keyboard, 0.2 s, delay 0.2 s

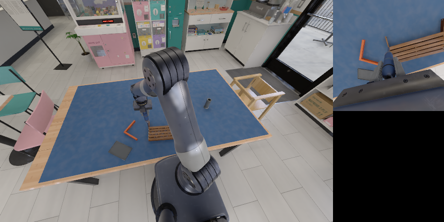R -146 624 443, 0 100 1, 100 0 10, 30. Base. Camera 835, 0 80 60, 100 0 0

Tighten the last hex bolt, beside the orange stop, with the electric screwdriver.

> f2 x30
